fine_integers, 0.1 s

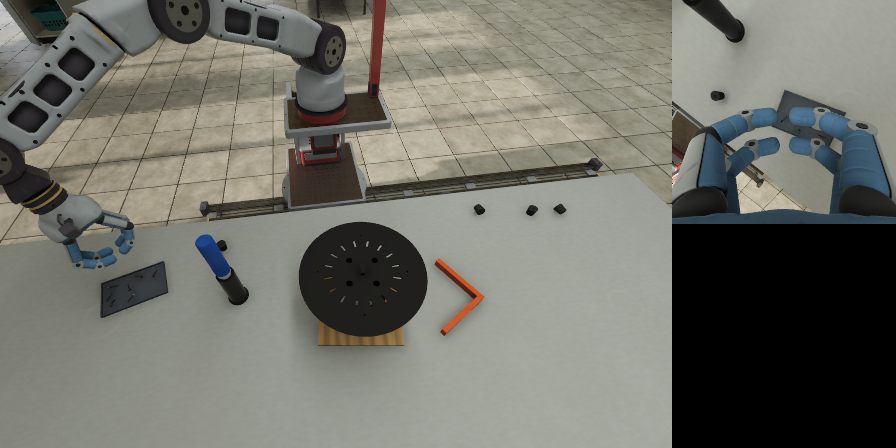R 832 -477 145, 12 25 -96, 63 -77 -12, 11, tips 18 -13 130, 18 13 130, -18 13 130, -18 -13 131. Base. Camera 1235 -56 672, -62 6 -78, 13 99 -3
83190,-47719,14488,-27621,-9614,-2976,1058,1842,-1334,13030,1842,1324,13049,-1842,1287,13042,-1842,-1288,13071,0,0,0

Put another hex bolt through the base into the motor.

84182,-50185,9884,-28700,-9106,-2150,1073,1842,-1333,13031,1842,1345,13061,-1842,1258,13058,-1842,-1305,13076,0,-2,0
